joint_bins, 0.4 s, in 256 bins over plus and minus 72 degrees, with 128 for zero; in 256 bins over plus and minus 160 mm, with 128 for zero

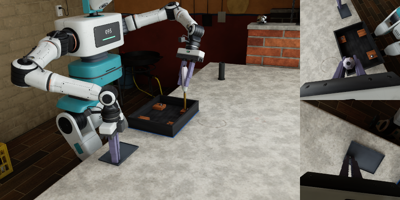R joints 73 69 -93 97 -98 73 -166, 433 -401 16, 0 0 -100, -27 96 0, 9. L joints 107 33 -116 85 -50 62 116, 501 89 168, -9 -42 -90, -98 21 0, 28. Torso joints 341. Base. Camera 1050 -1151 637, -48 80 -38, 87 49 -5

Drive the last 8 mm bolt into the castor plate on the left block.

128 126 128 126 128 129 128 19 128 128 128 128 128 128 128 0 128 128 128 128
